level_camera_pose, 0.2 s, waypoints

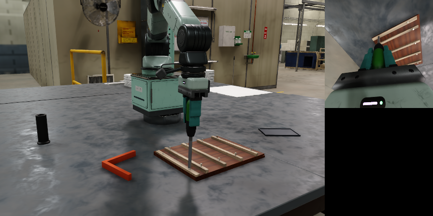R 82 201 721, 0 100 0, -30 0 95, 29. Camera 371, 0 22 97, 100 0 0
R521550430500600500470500595029

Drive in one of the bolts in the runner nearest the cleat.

R521549430500600500470500595000
